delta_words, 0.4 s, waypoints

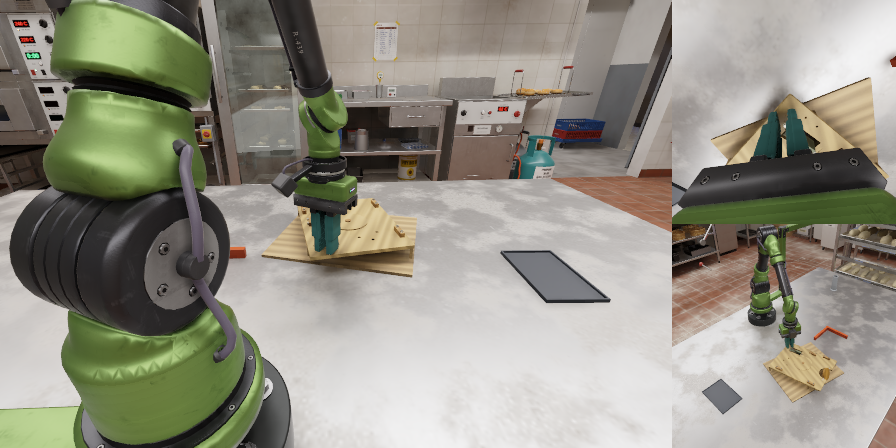R -20 265 481, -1 100 0, -88 -1 47, 13. Camera 314, -1 43 90, 100 1 0

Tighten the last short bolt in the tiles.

R right 2 up 1 ccw 17
